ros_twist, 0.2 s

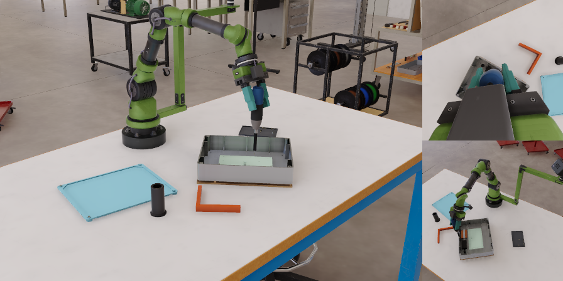R 545 28 275, 46 -8 -89, -18 -98 0, 42. Camera 1523 -1155 803, -65 65 -39, 71 71 0

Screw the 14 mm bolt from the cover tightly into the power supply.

twist: {linear: {x: 0.083, y: 0.155, z: -0.010}, angular: {x: 0.01, y: -0.01, z: -0.47}}
gripper: {position: 0.032}
